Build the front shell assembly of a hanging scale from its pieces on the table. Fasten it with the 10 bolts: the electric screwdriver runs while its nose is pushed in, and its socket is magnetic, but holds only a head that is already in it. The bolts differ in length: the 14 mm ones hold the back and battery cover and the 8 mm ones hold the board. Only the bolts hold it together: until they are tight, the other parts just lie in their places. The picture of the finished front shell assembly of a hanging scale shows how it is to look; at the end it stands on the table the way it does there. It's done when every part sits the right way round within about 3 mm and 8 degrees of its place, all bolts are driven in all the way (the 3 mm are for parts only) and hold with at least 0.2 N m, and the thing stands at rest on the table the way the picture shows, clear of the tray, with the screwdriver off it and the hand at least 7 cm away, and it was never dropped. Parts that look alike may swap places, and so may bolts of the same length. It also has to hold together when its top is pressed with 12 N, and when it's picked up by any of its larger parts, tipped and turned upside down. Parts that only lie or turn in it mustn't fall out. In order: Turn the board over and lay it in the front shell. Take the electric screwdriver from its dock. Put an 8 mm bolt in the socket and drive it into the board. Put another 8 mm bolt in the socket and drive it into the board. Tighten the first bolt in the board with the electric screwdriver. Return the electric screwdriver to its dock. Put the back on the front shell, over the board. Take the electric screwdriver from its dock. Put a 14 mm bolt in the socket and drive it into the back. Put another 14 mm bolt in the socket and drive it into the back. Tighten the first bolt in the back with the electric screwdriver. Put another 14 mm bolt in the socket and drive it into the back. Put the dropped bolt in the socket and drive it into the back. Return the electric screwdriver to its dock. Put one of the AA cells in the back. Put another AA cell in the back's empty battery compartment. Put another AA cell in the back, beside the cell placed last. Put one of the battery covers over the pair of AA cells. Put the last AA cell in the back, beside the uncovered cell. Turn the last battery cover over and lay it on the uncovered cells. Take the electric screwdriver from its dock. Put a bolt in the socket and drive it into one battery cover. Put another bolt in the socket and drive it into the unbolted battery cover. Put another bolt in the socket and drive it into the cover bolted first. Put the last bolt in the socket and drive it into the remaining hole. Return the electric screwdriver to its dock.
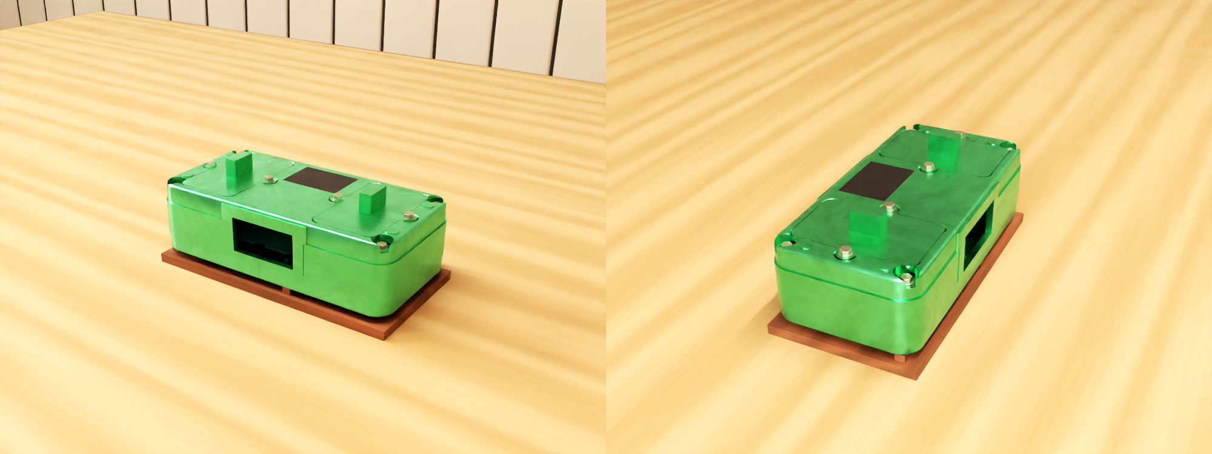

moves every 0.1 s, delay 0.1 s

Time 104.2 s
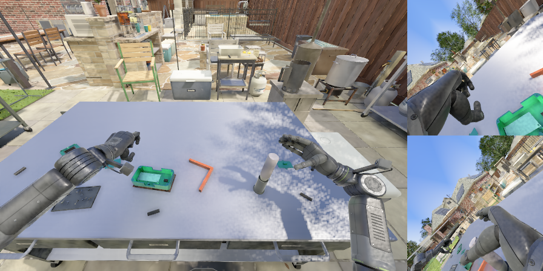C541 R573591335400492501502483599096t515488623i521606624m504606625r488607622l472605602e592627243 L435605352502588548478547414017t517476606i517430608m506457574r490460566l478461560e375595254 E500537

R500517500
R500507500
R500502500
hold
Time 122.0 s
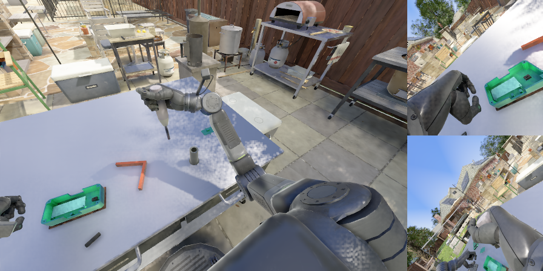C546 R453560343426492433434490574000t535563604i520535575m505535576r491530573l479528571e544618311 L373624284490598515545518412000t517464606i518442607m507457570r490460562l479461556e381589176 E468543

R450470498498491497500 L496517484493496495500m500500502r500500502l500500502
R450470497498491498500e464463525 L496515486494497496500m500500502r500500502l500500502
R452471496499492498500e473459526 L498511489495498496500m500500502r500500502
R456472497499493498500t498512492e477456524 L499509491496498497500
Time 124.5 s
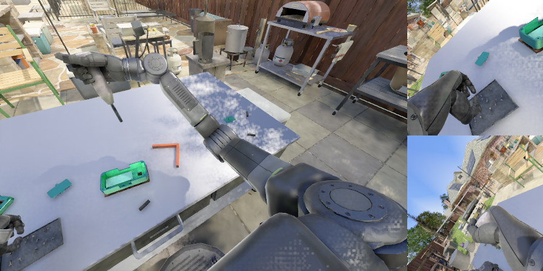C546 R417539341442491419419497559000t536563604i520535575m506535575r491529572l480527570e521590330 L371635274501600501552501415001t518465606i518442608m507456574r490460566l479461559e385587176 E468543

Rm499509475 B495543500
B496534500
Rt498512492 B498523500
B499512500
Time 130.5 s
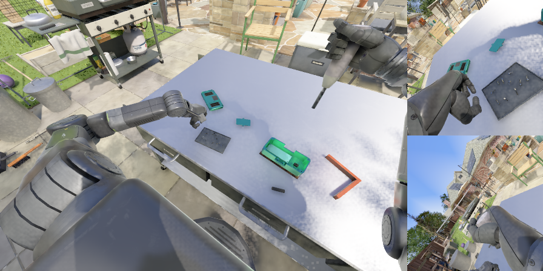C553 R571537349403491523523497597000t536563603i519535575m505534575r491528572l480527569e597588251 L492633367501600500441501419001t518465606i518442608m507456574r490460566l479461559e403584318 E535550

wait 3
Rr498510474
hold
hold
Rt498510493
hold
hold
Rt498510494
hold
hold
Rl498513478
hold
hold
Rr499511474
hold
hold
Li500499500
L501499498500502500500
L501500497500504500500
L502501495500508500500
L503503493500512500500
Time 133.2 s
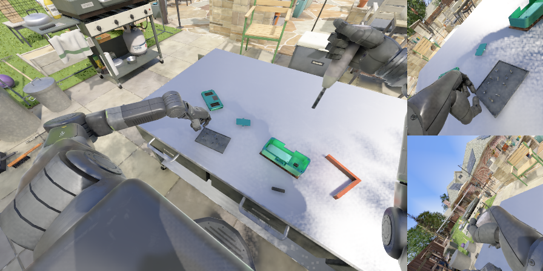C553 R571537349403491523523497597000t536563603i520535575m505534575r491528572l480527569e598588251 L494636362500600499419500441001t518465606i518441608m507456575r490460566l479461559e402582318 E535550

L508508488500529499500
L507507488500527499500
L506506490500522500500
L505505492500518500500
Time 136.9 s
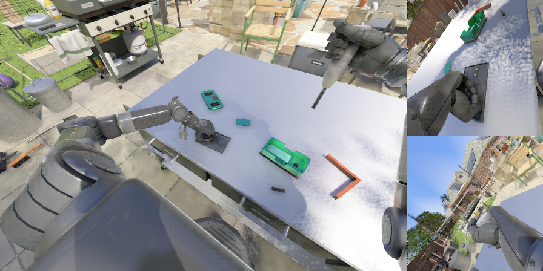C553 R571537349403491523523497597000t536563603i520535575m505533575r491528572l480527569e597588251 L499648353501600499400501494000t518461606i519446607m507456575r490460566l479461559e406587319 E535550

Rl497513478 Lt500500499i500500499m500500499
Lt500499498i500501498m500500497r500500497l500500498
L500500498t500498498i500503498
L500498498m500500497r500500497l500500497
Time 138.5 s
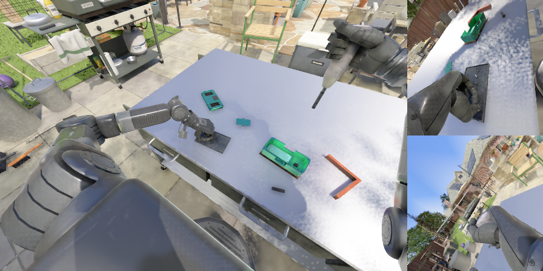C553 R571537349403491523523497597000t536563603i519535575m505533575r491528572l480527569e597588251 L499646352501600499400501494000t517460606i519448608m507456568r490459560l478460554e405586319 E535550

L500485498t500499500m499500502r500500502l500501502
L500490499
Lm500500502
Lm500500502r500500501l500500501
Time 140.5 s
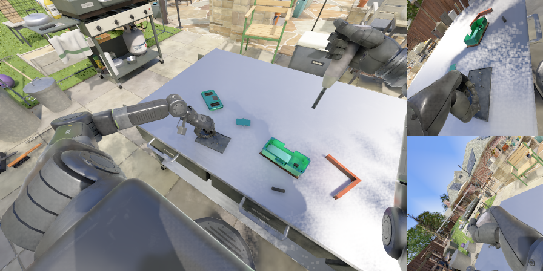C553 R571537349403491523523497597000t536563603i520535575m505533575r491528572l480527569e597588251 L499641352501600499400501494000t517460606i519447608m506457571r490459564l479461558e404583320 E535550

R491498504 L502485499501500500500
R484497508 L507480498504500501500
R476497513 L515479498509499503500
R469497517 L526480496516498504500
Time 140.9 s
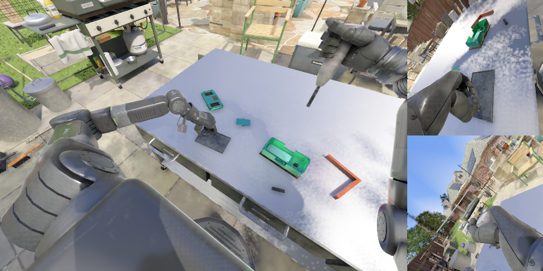C553 R567537351403491523523497597000t536563603i520535575m505533575r491528572l480527569e596588253 L499636352500600501400500494000t517460606i519447608m506457571r490459564l479461558e404582321 E535550

R466497521 L533482495521498506500
R464496523r498511475 L537482494524497506500
R462497524e481489519 L539482495526497506500
R461498524e486485517 L539482496527497506500
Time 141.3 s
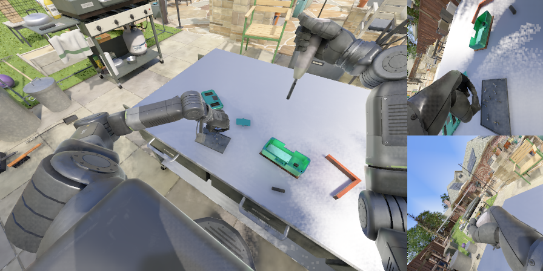C553 R552536361403491522523497597000t536563603i520535575m505533575r491528572l480527569e589585260 L513628352492595531401495489000t517460606i519447608m506457571r490459564l479461558e414589324 E535550

R463500520e491484513 L539483496527497506500
R470507513e496491507 L539484495527496506500
R479515503e502499499 L539484495527496507500i500501500
R490523493e508510491 L538484495526497507500
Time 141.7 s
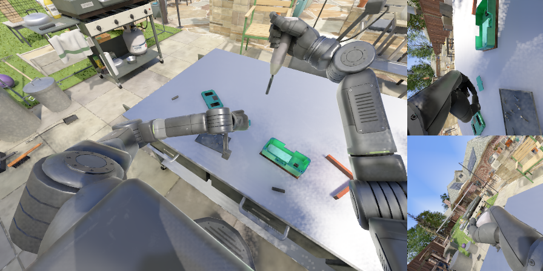C553 R539538369403491522523497597000t536563603i520535575m505533575r491528572l480527569e584581265 L528621351483577562402492482000t517460606i519447608m506457571r490459564l479461558e435599327 E535550

R498525485500500499500l497513478 L537483496526497507500
R502527481 L536486496525497506500
R503524481e507520482 L534486497523497506500
R502520485 L528489498519498505500
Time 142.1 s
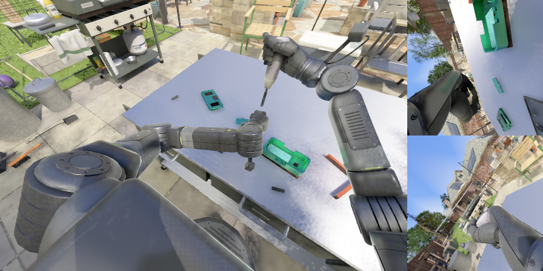C553 R537549364403491523523497597000t536563603i520535575m505533575r491528572l480527569e586588260 L542615351474549583404491475000t517460606i519447608m506457571r490459564l479461558e457604327 E535550

R500516490 L522491499515499504500
R500511494 L514494499510499502500
R499507497i500507477l498514478 L508495498506499501500
Rr499511475 L503497498503500500500
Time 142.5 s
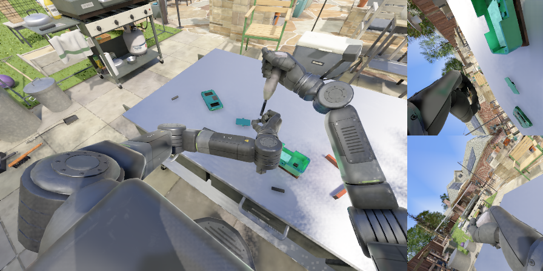C553 R538556361403491523523497597000t536563603i520535575m505533574r491528572l480527569e587594255 L550611351469531590405492471000t517460606i519447608m506457571r490459564l479461558e469603326 E535550

hold
hold
hold
hold
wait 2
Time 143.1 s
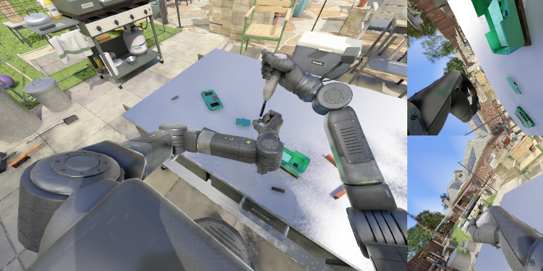C553 R538556361403491523523497597000t536564603i520535575m505533574r491528571l480527569e587594255 L551611351470530590405492471000t517460606i519447608m506457571r490459564l479461558e470603326 E535550

hold
hold
hold
hold
hold
hold
Ri501507477
hold
hold
hold
Rl497514479
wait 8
Rl498513479
hold
L500498498
L500496497
L500494497
L500495497
L500497498
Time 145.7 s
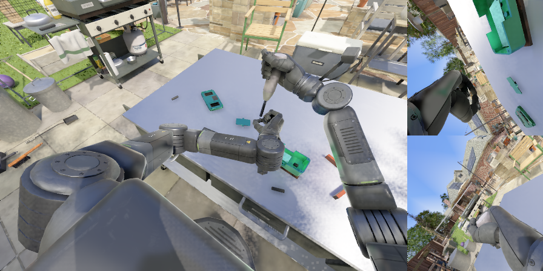C553 R538556361403491523523497597000t536564603i520535575m505533574r491528571l480527569e587594255 L551610351470530590405492471000t517460606i519447608m506457571r490459564l479461558e470603326 E535550

hold
hold
hold
hold
Rl498513478
hold
hold
hold
hold
Ri500507477
hold
hold
Rt498510494
hold
hold
hold
hold
hold
hold
Ri501507477
hold
Rt498511493
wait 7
R500498498500499499500m499510476 L499499499500501500500
R500498498500497499500r498511475 L499498498500502500500
R499498497500495500500 L498497497500505499500
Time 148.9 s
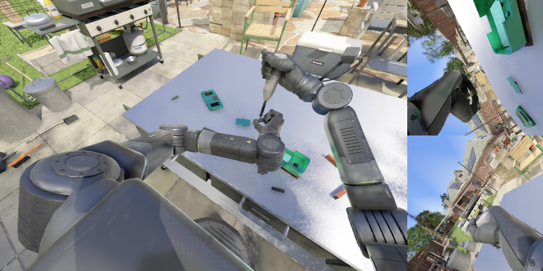C553 R538556361403491522522497597000t536564603i520535575m505533574r491528571l480527569e587594255 L551610351470530591405492471000t517460606i519447608m506457571r490459564l479461558e470603326 E535550

R499497496500492501500 L498496496500509499500
R500497494500491501500 L498496497500510499500
R500497495500492500500 L499497497500508499500
R500498496500495500500t498511492m500510476 L499497498500505499500
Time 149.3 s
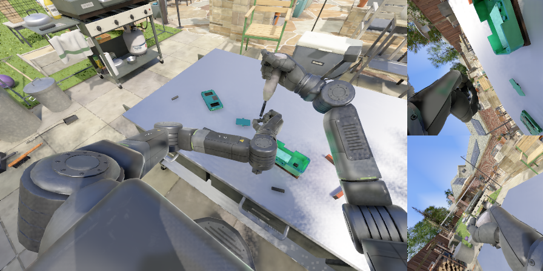C553 R537556360402490514515497599000t536564603i520535575m505533574r491528571l480527569e585594257 L551609350478530593402493479000t517460606i519447608m506457571r490459564l479461558e465602327 E535550

R500498497500497500500
L500499499
Rr499511475
L500499498
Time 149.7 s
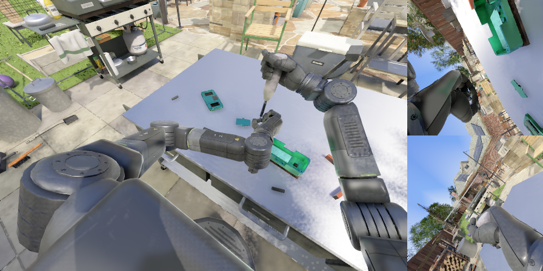C553 R538556358401488508508497600000t536564602i520535575m505533574r491528571l480527569e584593258 L551609350484531594401494485000t517460606i519447608m506457571r490459564l479461558e463602328 E535550

hold
hold
Rt498510494 L500499499
Ri500507477
hold
L500498499
Rl498514479
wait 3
Rl497513479
hold
hold
Rt497510493
Ri501507477
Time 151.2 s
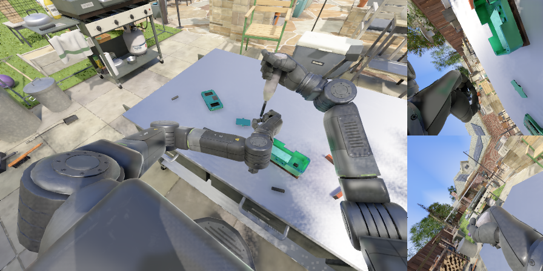C553 R538556358401489508508497600000t536564603i519535575m505533574r491528571l480527569e584593258 L551609349484531594401494485000t517460606i519447608m506457571r490459564l479461558e463602328 E535550

hold
Rl498514479
Rt498510494
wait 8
Lt500499499
L500498499500501500500t501497498i501503498m500500499r500500499l500500499
L500497500500504499500i501504498m500500497r500500497l500500498
L500497501500504499500
L499496501500504499500m500500497r500500497l500500498
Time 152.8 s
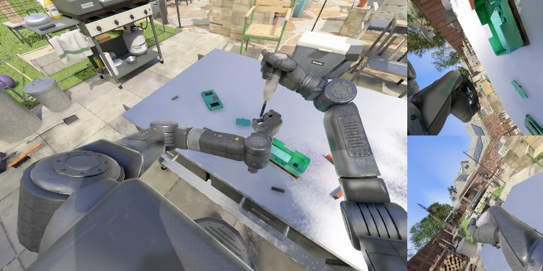C553 R538556358401488508508497600000t536564603i520535575m505533574r491528571l480527569e584593258 L551608350486531594401494487000t518460606i519448608m506457570r490459563l479461557e462602328 E535550

L500496500m500500497r499500497l500499498
L500496499t500496498
L501497499m500499498r500499498l500499498
Lr500499499
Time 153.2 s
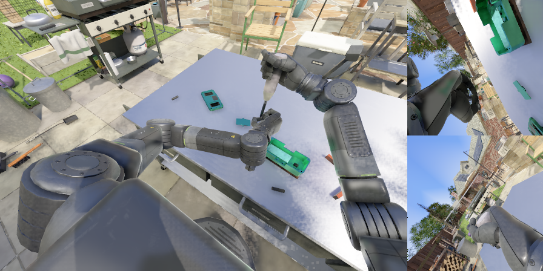C553 R538556358401489508508497600000t536564603i520535575m505533574r491528571l480527569e584593258 L551608350490531594401495491000t518460606i519448608m506457567r490459559l479460554e460601329 E535550

Rr498511475
hold
Rl497513479
L499499498
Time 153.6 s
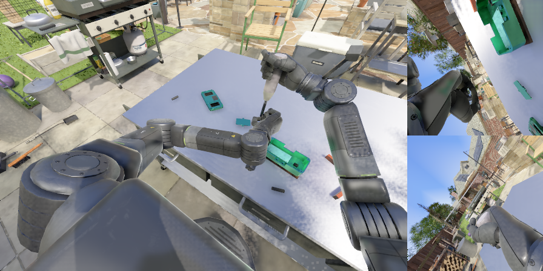C553 R538556358401489508508497600000t536564603i520535575m505533574r491528571l480527569e584593258 L551607350490531594401495491000t518460606i519448608m506456565r490458558l479459553e460601329 E535550

hold
L500498498
L501498499
hold
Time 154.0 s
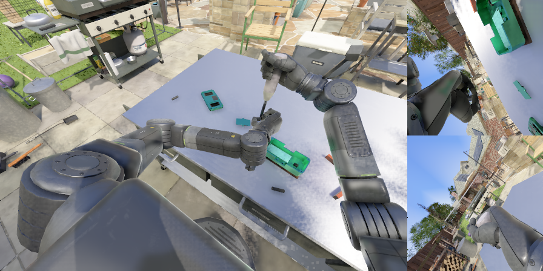C553 R538556358401488508508497600000t536564603i520535575m505533574r491528571l480527569e584593258 L551607350490531594401495491000t518460606i519448608m506456565r490458558l479459553e460601329 E535550

Rl498514479
Rr499511475 L500499499
L500498499
Le500497503
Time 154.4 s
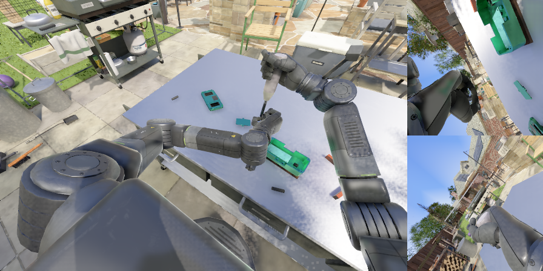C553 R538556358401489508508497600000t536564603i520535575m505533574r491528571l480527569e584593258 L551607350490531594401495491000t518460606i519448608m506456565r490458558l479459553e460601329 E535550

hold
hold
Ri500507477 L500498499
hold
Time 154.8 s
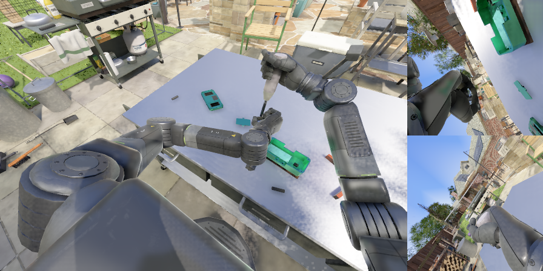C553 R538556358401489508508497600000t536564603i520535575m505533574r491528571l480527569e584593258 L551607350490531594401495491000t517460606i519448608m506456565r490458558l479459553e460600330 E535550

hold
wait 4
Ri501507477
hold
L499499498
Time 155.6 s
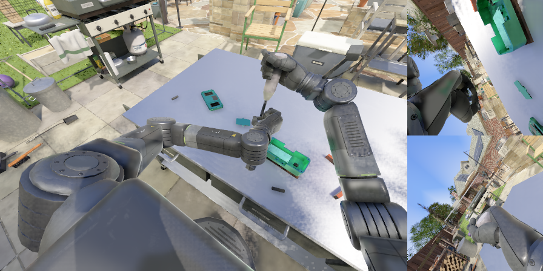C553 R537556358401489508508496600000t536564603i519535575m505533574r491528571l480527569e584593258 L551607350490531594401495491000t517460606i519448608m506456565r490458558l479459553e460600330 E535550

L499500498
hold
L500501499
hold
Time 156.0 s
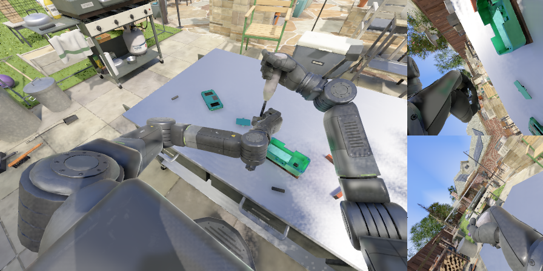C553 R537556358401488508508497600000t536564603i520535575m505533574r491528571l480527569e584593258 L551607350490531594401495491000t517460606i519448608m506456565r490458558l479459553e460600330 E535550

hold
hold
hold
hold
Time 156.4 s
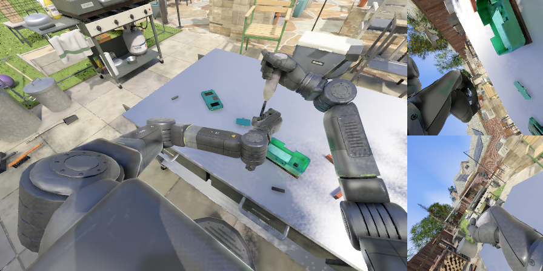C553 R538556358401488508508497600000t536564603i520535575m505533574r491528571l480527569e584593258 L551607350490531594401495491000t517460606i519448608m506456565r490458558l479459553e460600330 E535550

hold
L500498499500500500500
hold
hold
L500499498
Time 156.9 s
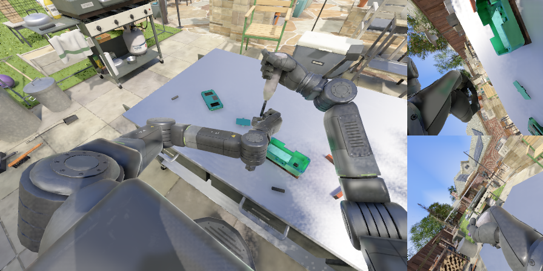C553 R537556358401489508508496600000t536564603i520535575m505533574r491528571l480527569e584593258 L551607350490531594401495491000t517459606i520449607m506456565r490458558l479459553e460600330 E535550

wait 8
L500498499
L500497499
L500496500
hold
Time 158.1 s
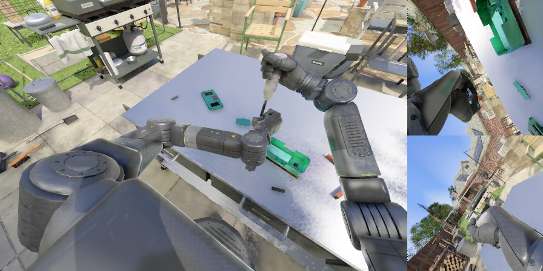C553 R538556358401489508508497600000t536564603i520535575m505533574r491528571l480527569e584593258 L551607350490531594401495491000t517459606i520449607m506456565r490458558l479459553e460600330 E535550

Rl497513479 L500496500
L500496499
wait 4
Rr498511475l498514479
hold
hold
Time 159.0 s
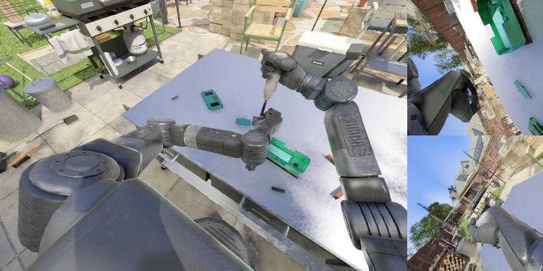C553 R537555358401489508508496600000t536564603i520535575m505533574r491528571l480527569e584593258 L551607350490531594401495491000t517459606i520449607m506456565r490458558l479459553e460600330 E535550

L500498499
hold
L500499499
hold
L500499498
hold
hold
L500498499
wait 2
Ri500507477
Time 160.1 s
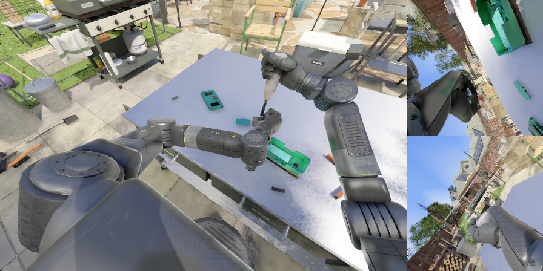C553 R537556358401489508508497600000t536564603i520535575m505533574r491528571l480527569e584593258 L551607350490531594401495491000t517459606i520449607m506456565r490458558l479459553e460600329 E535550

hold
L500498499
hold
Rr499511475l497513479 L500497499
L500496499
L500495499
hold
Ri501507477
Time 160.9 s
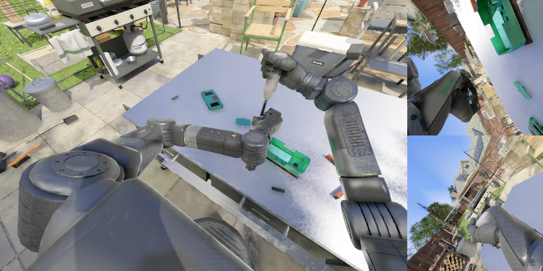C553 R537555358401489508508496600000t536564603i519535575m505533574r491528571l480527569e584593258 L551607350490531594401495491000t517459606i520449607m506456565r490458558l479459553e460600330 E535550

Rl498514479
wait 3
L500498499500501500500
L500498499500503499500
L500498499500505499500
L500497499500505499500
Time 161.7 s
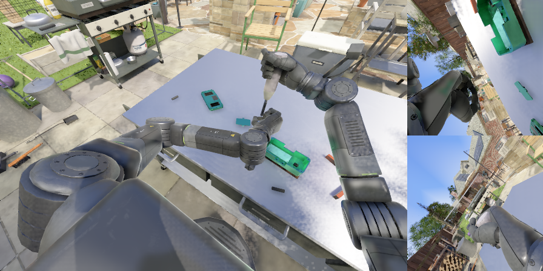C553 R537556358401489507508496600000t536564603i520535575m505533574r492528571l480527569e584593258 L551607350492531595400496493000t517459606i520449607m506456565r490458558l479459553e459600330 E535550

Rm500511477
hold
L500498499499501500500
hold
